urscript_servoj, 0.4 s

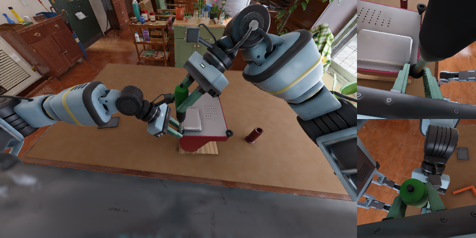R joints 95 20 -56 101 -70 86 -40, 393 32 372, -35 61 -71, 86 51 1, 37. L joints 94 45 -85 121 90 -48 -20, 398 31 209, 0 -70 -72, -100 0 0, 28. Torso joints 457. Base. Camera 156 8 605, 60 6 -79, 11 -99 0
servoj([1.6624, 0.3515, -0.9724, 1.7544, -1.2137, 1.5064, -0.6918]) # right
rq_move(169) # right
servoj([1.6331, 0.7849, -1.4815, 2.1116, 1.5683, -0.8359, -0.3432]) # left
rq_move(190) # left
set_torso([0.457])
set_base([0.000, 0.000, 0.0000])

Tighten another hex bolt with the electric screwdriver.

servoj([1.6518, 0.3520, -0.9808, 1.7570, -1.2218, 1.5035, -0.6938]) # right
rq_move(192) # right
servoj([1.6349, 0.7800, -1.4796, 2.1056, 1.5790, -0.8405, -0.3554]) # left
rq_move(157) # left
